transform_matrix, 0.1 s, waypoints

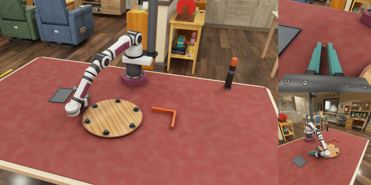R 287 -210 14, -91 -25 -33, -26 96 1, 16. Camera 1225 368 724, -81 -22 -54, -27 96 1
matrix: -0.316 -0.263 -0.912 0.287 -0.091 0.965 -0.247 -0.210 0.944 0.005 -0.329 0.014; gripper: 0.016

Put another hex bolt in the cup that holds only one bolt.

matrix: -0.323 -0.266 -0.908 0.286 -0.093 0.964 -0.249 -0.210 0.942 0.004 -0.336 0.013
